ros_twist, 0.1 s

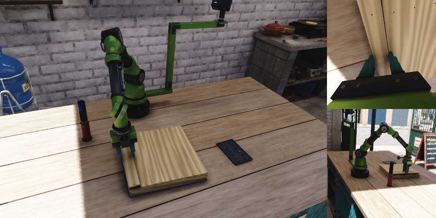R 395 -155 66, 1 9 -100, 10 99 9, 40. Camera 1088 -319 751, -76 35 -55, 39 92 5

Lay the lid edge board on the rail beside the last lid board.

twist: {linear: {x: 0.001, y: -0.002, z: -0.026}, angular: {x: 0.12, y: -0.02, z: 0.00}}
gripper: {position: 0.001}
